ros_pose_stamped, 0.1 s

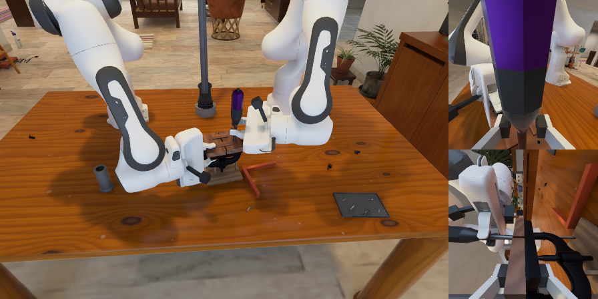R 471 15 133, -40 92 0, 0 0 -100, 34. L 437 90 206, -22 -97 -5, -97 22 8, 30. Camera 1118 3 669, -78 6 -63, 7 100 1
right_pose: {position: {x: 0.4706, y: 0.0149, z: 0.1327}, orientation: {x: -0.693, y: -0.147, z: 0.144, w: 0.691}}
right_gripper: {position: 0.0336}
left_pose: {position: {x: 0.4373, y: 0.0901, z: 0.2061}, orientation: {x: 0.474, y: -0.547, z: 0.409, w: 0.556}}
left_gripper: {position: 0.0304}

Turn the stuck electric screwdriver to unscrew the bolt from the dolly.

right_pose: {position: {x: 0.4701, y: 0.0159, z: 0.1338}, orientation: {x: -0.691, y: -0.144, z: 0.146, w: 0.693}}
right_gripper: {position: 0.0000}
left_pose: {position: {x: 0.4379, y: 0.0902, z: 0.2059}, orientation: {x: 0.403, y: -0.596, z: 0.344, w: 0.603}}
